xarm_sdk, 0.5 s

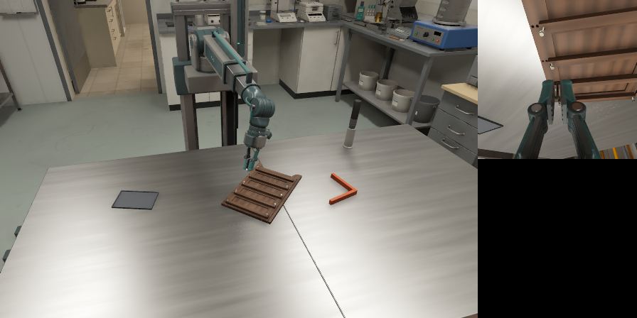R 666 33 94, 21 -26 -94, 76 65 -1, 6. Base. Camera 1616 -243 773, -81 20 -55, 24 97 0
arm.set_servo_cartesian([666.0, 33.3, 93.9, -179.2, 19.2, 131.1])
arm.set_gripper_position(56)
base.move(0.0, 0.0, 0.0)

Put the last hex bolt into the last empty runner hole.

arm.set_servo_cartesian([675.8, 166.8, 79.8, -179.0, 37.3, 134.6])
arm.set_gripper_position(40)
